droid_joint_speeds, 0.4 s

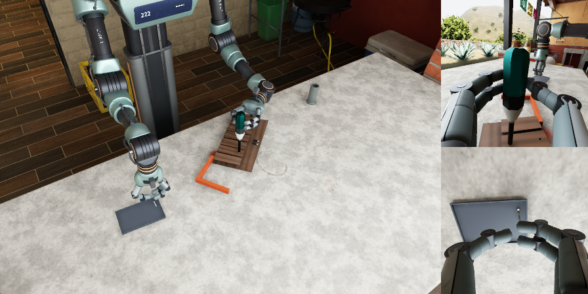R joints 28 8 64 4 -94 -86, 559 -315 55, -2 -5 -100, 14 99 -6, 5, tips 0 -12 130, 12 11 131, -12 11 131. L joints -1 5 78 106 -63 -15, 517 73 168, 50 -87 6, -87 -50 0, 27, tips 0 23 145, 12 -21 147, -12 -21 146. Torso joints 781. Base. Camera 1252 -496 964, -59 39 -70, 55 84 0

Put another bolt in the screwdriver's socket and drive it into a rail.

[0.00, 0.00, 0.00, 0.00, 0.00, 0.00, 0.96, 0.000, 0.000, 0.000, 0.000, 0.000, 0.000, 0.000, 0.000, 0.000, 0.01, 0.00, -0.02, 0.00, 0.00, -0.01, 0.90, 0.000, 0.000, 0.000, 0.000, 0.000, 0.000, 0.000, 0.000, 0.000, 0.000, 0.000, 0.000, 0.000]
